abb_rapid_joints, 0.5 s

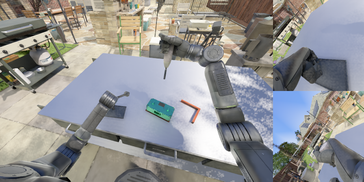R joints 64 11 -26 76 101 -54 44, 572 47 437, -38 92 9, 92 38 2, 0, tips 37 65 102, 19 34 73, 5 33 73, -9 28 70, -21 27 69. L joints 19 24 -17 113 -4 -100 56, 467 290 29, 0 1 -100, -75 -66 0, 0, tips 17 -36 106, 18 -58 108, 7 -43 73, -10 -41 64, -21 -40 57. Torso joints 265. Base. Head 14 41. Camera 107 21 597, 68 18 -71, 24 -97 -2
T_ROB_R: MoveAbsJ [63.6,11.1,-26.1,76.0,101.4,-53.7,44.3], vmax, fine, tool0;
T_ROB_R: g_MoveTo 0.0;
T_ROB_R: Set_thumb [36.9,65.4,101.5];
T_ROB_R: Set_index [19.5,34.0,73.2];
T_ROB_R: Set_middle [5.5,32.6,73.0];
T_ROB_R: Set_ring [-8.6,27.9,69.8];
T_ROB_R: Set_little [-20.8,27.3,68.8];
T_ROB_L: MoveAbsJ [19.1,23.5,-17.0,112.9,-4.3,-100.4,56.2], vmax, fine, tool0;
T_ROB_L: g_MoveTo 0.0;
T_ROB_L: Set_thumb [17.5,-36.1,106.2];
T_ROB_L: Set_index [18.4,-57.7,107.9];
T_ROB_L: Set_middle [6.5,-43.4,73.1];
T_ROB_L: Set_ring [-9.7,-40.8,63.8];
T_ROB_L: Set_little [-21.4,-40.0,56.8];
Set_torso [265.3];
Set_base [0.0,0.0,0.0];
Set_head [13.9,41.5];

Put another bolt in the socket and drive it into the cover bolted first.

T_ROB_R: MoveAbsJ [63.9,11.2,-26.3,75.8,101.3,-53.9,44.3], vmax, fine, tool0;
T_ROB_R: Set_thumb [34.0,72.4,96.9];
T_ROB_R: Set_index [22.2,45.0,53.2];
T_ROB_R: Set_middle [4.6,42.5,56.0];
T_ROB_R: Set_ring [-10.3,42.0,49.8];
T_ROB_R: Set_little [-22.7,38.3,47.8];
T_ROB_L: MoveAbsJ [10.0,31.4,-7.4,125.8,5.6,-101.3,50.2], vmax, fine, tool0;
T_ROB_L: g_MoveTo 0.6;
T_ROB_L: Set_thumb [17.4,-35.2,106.2];
T_ROB_L: Set_index [17.9,-58.2,107.9];
T_ROB_L: Set_middle [6.5,-43.4,73.9];
T_ROB_L: Set_ring [-9.8,-39.8,65.9];
T_ROB_L: Set_little [-21.6,-38.9,59.5];
Set_base [0.0,-0.2,0.0];
Set_head [13.7,41.5];
